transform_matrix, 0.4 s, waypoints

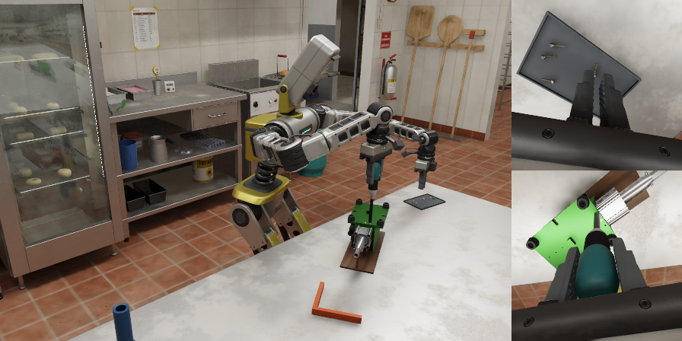R 454 -236 273, 1 0 -100, -27 -96 0, 35. L 516 307 63, 0 -1 -100, 11 99 0, 8. Base. Camera 799 -1554 798, -47 81 -35, 86 51 -1
right matrix: 0.963 -0.268 0.006 0.454 -0.268 -0.963 0.002 -0.236 0.005 -0.003 -1.000 0.273; gripper: 0.035
left matrix: -0.993 0.115 0.003 0.516 0.115 0.993 -0.005 0.307 -0.003 -0.005 -1.000 0.063; gripper: 0.008
base: 0.000 0.000 0.000

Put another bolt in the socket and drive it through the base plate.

right matrix: 0.963 -0.268 0.002 0.454 -0.268 -0.963 0.001 -0.236 0.002 -0.002 -1.000 0.268; gripper: 0.025
left matrix: -0.993 0.115 0.002 0.517 0.115 0.993 -0.005 0.307 -0.003 -0.005 -1.000 0.063; gripper: 0.010
